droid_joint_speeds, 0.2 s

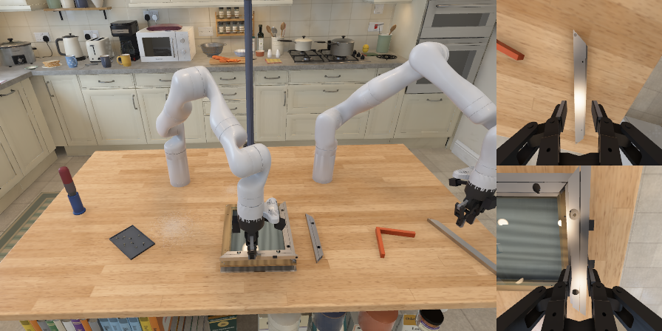R joints 29 53 -4 60 3 67 58, 592 -12 110, -1 0 -100, 100 0 -1, 23. L joints -49 46 -12 77 10 57 17, 476 709 103, 0 0 -100, -31 95 0, 38. Camera 1246 -21 798, -86 1 -52, 2 100 -2

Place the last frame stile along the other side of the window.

[0.00, 0.00, 0.00, 0.05, 0.00, -0.05, 0.00, 1.00, 0.00, 0.00, 0.00, 0.00, 0.00, 0.00, 0.00, 0.55]
